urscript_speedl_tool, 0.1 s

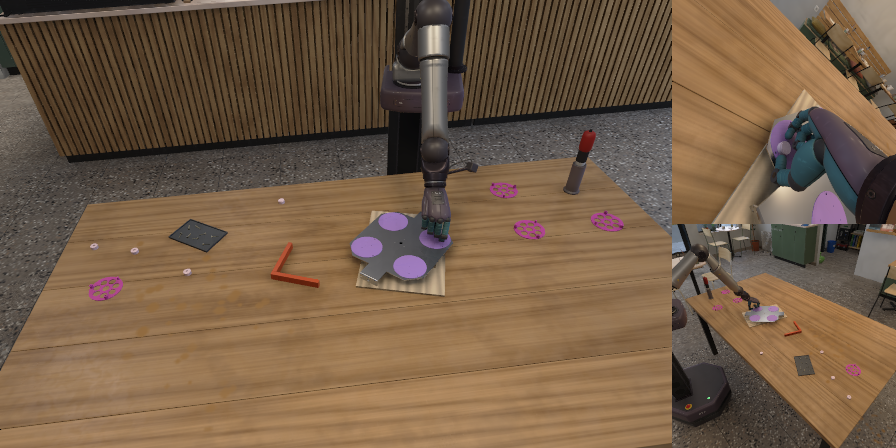R 250 855 1002, -3 100 -1, -1 -1 -100, 16, tips 17 25 107, 17 68 108, 6 44 74, -10 40 66, -21 39 59. Base. Camera 877, -3 62 78, 100 4 0

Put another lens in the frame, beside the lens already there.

speedl(in_tool([0.002, -0.002, -0.016, 0.00, 0.00, 0.00]), a=5)
rq_move(213)
set_thumb([0.000, 0.000, 0.000])
set_index([0.000, 0.000, 0.000])
set_middle([0.000, 0.000, 0.000])
set_ring([0.000, 0.000, 0.000])
set_little([0.000, 0.000, 0.000])
set_base([0.000, 0.000, 0.00])
